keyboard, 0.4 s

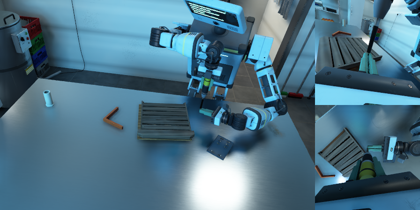R 300 666 1001, 0 100 1, 93 0 -36, 32. L 310 823 996, -83 15 54, 54 0 84, 2. Base. Camera 937, 5 63 78, 100 -7 0

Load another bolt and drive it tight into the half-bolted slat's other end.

R> d2 f4 s2 x18
